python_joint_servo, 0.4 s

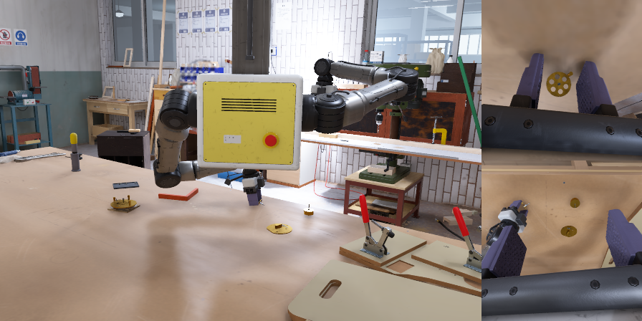R joints 110 53 -93 108 110 -99 77, 468 -261 380, -8 3 -100, -34 -94 0, 93. L joints 40 21 -72 110 50 -91 -26, 366 -1 18, -4 -19 -98, 97 -24 0, 40. Torso joints 318. Base. Camera -1278 -87 557, 97 9 -22, 9 -100 1
right.servo_j([1.915, 0.925, -1.630, 1.886, 1.920, -1.732, 1.337])
right.gripper.move(0.093)
left.servo_j([0.701, 0.371, -1.257, 1.928, 0.881, -1.587, -0.455])
left.gripper.move(0.040)
torso.move(0.318)
base.move(0.000, 0.000, 0.000)

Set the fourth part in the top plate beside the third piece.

left.gripper.move(0.030)
